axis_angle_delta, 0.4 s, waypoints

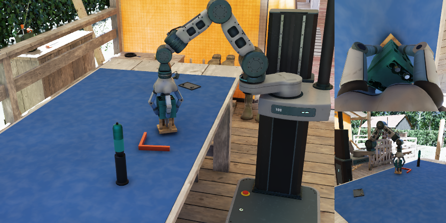R 262 -500 103, 0 0 -100, 87 49 0, 64, tips 0 -41 158, 41 0 157, 0 43 158, -40 0 158. Base. Camera 1843 54 823, -87 -30 -40, -32 95 -3

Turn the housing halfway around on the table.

position: -0.1 0.1 0.2; rotation: 0.00 0.00 -1.00 45.7; gripper: 5.0; thumb: 0.0 1.3 -0.4; index: -1.9 0.0 -0.6; middle: 0.0 -2.1 -0.7; ring: 1.9 0.0 -0.6
base: 0.0 0.0 0.0
